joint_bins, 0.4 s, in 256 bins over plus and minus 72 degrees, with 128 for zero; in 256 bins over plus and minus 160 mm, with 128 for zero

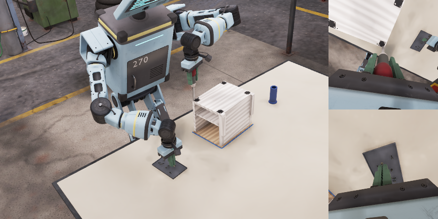R joints 77 31 -78 74 -113 79 40, 539 -207 36, 0 2 -100, 6 -100 -2, 2. L joints 122 23 -94 108 -76 88 99, 401 55 323, -1 1 -100, 27 -96 -1, 36. Torso joints 476. Base. Camera 1652 -917 1272, -69 44 -57, 59 80 -10

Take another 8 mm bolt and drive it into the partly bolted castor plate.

130 138 133 152 143 123 96 0 128 128 128 128 128 128 128 60 128 128 128 128
